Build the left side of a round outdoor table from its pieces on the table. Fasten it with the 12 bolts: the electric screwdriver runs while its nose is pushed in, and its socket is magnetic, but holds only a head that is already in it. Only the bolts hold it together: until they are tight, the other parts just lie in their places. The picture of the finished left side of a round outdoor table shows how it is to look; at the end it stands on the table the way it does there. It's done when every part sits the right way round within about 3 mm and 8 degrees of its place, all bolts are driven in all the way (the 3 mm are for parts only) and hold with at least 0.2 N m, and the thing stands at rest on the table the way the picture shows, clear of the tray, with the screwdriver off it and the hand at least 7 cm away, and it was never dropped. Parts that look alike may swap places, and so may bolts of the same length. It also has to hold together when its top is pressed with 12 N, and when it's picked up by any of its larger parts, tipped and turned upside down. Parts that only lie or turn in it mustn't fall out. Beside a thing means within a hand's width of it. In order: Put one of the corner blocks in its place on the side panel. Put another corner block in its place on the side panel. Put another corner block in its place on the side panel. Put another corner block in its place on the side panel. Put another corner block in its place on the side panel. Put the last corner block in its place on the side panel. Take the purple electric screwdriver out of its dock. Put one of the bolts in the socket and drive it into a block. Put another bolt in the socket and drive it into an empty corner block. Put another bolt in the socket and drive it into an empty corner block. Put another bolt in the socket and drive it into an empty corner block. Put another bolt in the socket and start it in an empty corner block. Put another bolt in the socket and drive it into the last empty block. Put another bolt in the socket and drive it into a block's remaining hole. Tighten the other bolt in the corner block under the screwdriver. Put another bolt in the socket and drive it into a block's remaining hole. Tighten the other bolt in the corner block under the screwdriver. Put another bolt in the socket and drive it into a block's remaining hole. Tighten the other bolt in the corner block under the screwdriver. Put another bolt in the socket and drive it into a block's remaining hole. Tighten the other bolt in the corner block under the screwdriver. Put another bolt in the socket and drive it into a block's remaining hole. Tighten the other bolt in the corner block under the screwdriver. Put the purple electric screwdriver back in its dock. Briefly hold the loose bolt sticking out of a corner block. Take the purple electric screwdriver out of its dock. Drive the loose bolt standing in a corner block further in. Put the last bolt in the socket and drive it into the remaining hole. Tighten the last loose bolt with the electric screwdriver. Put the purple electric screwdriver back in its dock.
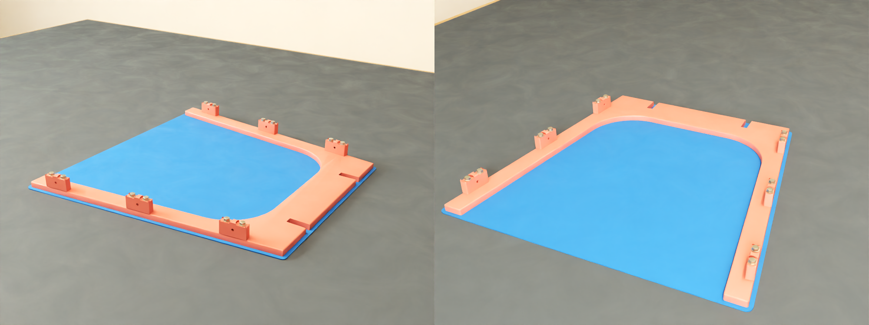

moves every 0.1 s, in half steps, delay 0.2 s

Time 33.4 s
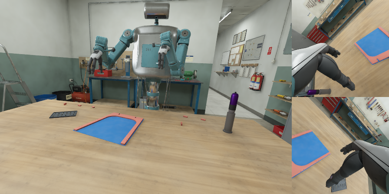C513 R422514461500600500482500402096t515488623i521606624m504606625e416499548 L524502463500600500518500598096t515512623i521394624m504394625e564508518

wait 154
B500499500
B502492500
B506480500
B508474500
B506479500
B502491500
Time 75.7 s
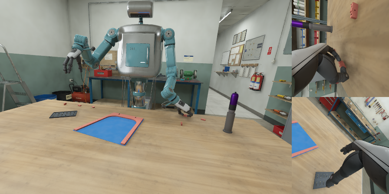C513 R389514458500600500482500402096t515488623i521606624m504606625e383499545 L575585470538579548421502561013t519473607i519435608m506455563e553512524

hold
hold
hold
hold
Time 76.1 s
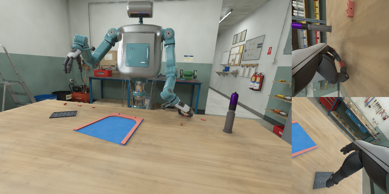C513 R389514458500600500482500402096t515488623i521606624m504606625e383499545 L575585470539578549421501561013t519473607i519435608m506455563e553512524

hold
L500502500
L499504498
L499506498
L499506498
L500500500t501486493
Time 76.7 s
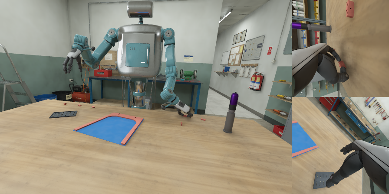C513 R389514458500600500482500402096t515488623i521606624m504606625e383499545 L575586470539578549421501561013t518473607i519435608m506455563e553512523

hold
hold
hold
hold
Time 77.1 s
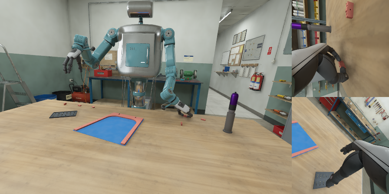C513 R389514458500600500482500402096t515488623i521606624m504606625e383499545 L575586470539578549421501561013t518473607i519435608m506455563e553512523

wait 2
Lt501487494i501513494
Lt500494498i500506498
Lt500501500i501500500
Li501499500
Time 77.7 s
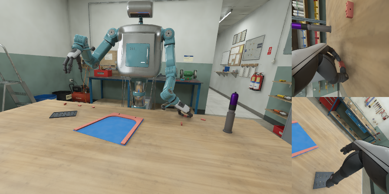C513 R389514458500600500482500402096t515488623i521606624m504606625e383499545 L575586470539578549421501561013t518473607i517434608m506455563e553512523

Lt500502500i501498500
Lt500503500i500497500
Lt499504500i499496500
Lt499505500i498494499m500501505
